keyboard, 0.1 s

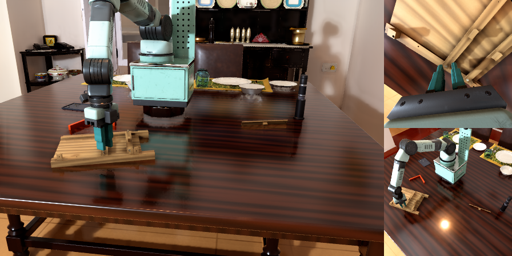R -264 374 914, 0 100 0, 49 0 87, 20. Camera 429, 0 33 94, 100 -1 0

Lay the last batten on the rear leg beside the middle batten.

> d14 r12 w9 i2 e7
